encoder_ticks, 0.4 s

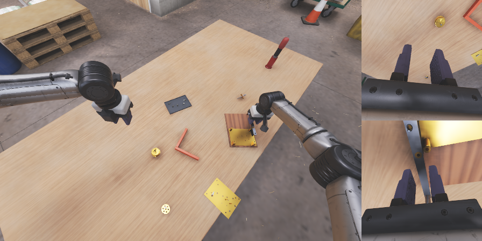R joints 71 30 -89 49 83 -73 12, 662 -325 58, 0 0 -100, -13 99 0, 26. L joints 110 54 -112 119 98 -80 -117, 450 249 293, 0 0 -100, 1 -100 0, 34. Torso joints 345. Base. Head 8 60. Camera 226 10 718, 50 7 -87, 14 -99 0
2855,2395,1033,2604,2995,1222,2182,26,3305,2662,779,3405,3162,1137,715,34,345,0,0,2048,2143,2729

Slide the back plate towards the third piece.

2839,2383,1036,2580,2991,1237,2171,26,3305,2662,779,3405,3162,1138,715,34,345,0,0,2048,2142,2729
